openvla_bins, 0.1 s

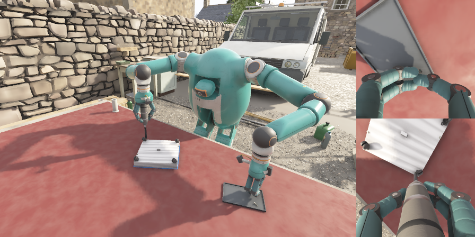R -171 -1 917, -4 90 43, -89 17 -43, 24, tips 0 -21 145, 12 21 147, -12 20 146. L 291 278 674, 3 92 38, 72 -29 63, 0, tips 0 5 129, 12 -4 130, -12 -4 130. Base. Camera 1312, 2 -90 -43

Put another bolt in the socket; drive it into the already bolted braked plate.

128 128 128 128 128 128 19 128 128 128 128 128 128 128 128 128 128 126 127 128 128 128 0 128 128 128 128 128 128 128 128 128 128 128 128
